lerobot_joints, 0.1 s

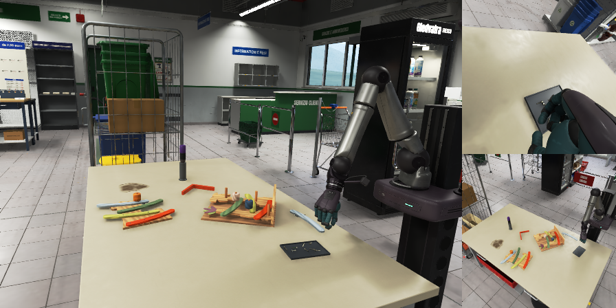R joints 28 30 17 129 -84 -16 43, 429 -1 64, -8 0 -100, 87 48 -7, 4, tips 18 33 107, 18 61 108, 6 43 74, -10 40 66, -21 39 59. Torso joints 643. Base. Camera 1190 863 573, -37 -90 -22, -93 38 3
{"j1.pos": 28.3, "j2.pos": 30.3, "j3.pos": 16.7, "j4.pos": 129.0, "j5.pos": -84.2, "j6.pos": -15.6, "j7.pos": 43.4, "grip.pos": 5, "thumb_x.pos": 17.7, "thumb_y.pos": 32.6, "thumb_z.pos": 106.6, "index_x.pos": 18.0, "index_y.pos": 60.7, "index_z.pos": 107.7, "middle_x.pos": 5.9, "middle_y.pos": 43.2, "middle_z.pos": 74.1, "ring_x.pos": -10.0, "ring_y.pos": 40.3, "ring_z.pos": 65.7, "little_x.pos": -21.0, "little_y.pos": 39.0, "little_z.pos": 59.4, "t1.pos": 642.5, "forward.pos": 0.0, "left.pos": 0.0, "turn_left.pos": 0.0}

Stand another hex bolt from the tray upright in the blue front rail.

{"j1.pos": 23.2, "j2.pos": 30.4, "j3.pos": 15.7, "j4.pos": 127.6, "j5.pos": -73.7, "j6.pos": -7.7, "j7.pos": 46.7, "grip.pos": 4, "thumb_x.pos": 17.8, "thumb_y.pos": 32.5, "thumb_z.pos": 106.6, "index_x.pos": 18.0, "index_y.pos": 60.3, "index_z.pos": 108.1, "middle_x.pos": 5.7, "middle_y.pos": 43.2, "middle_z.pos": 74.3, "ring_x.pos": -10.0, "ring_y.pos": 40.3, "ring_z.pos": 65.8, "little_x.pos": -21.0, "little_y.pos": 39.5, "little_z.pos": 59.4, "t1.pos": 642.5, "forward.pos": 0.1, "left.pos": -0.3, "turn_left.pos": 0.0}
